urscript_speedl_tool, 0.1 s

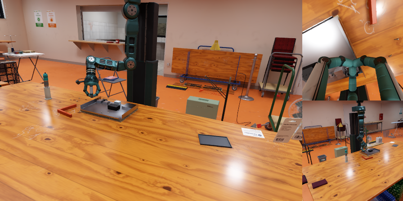R -381 429 1214, 0 100 1, -23 -1 97, 0, tips 0 -7 136, 7 4 136, -8 5 136. Base. Camera 494, 2 34 94, 100 -5 0

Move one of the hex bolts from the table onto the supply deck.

speedl(in_tool([-0.145, -0.166, -0.005, -0.06, -0.02, 0.11]), a=5)
rq_move(255)
set_thumb([0.000, 0.000, 0.000])
set_index([0.000, 0.000, 0.000])
set_middle([0.000, 0.000, 0.000])
set_base([0.000, 0.000, 0.00])
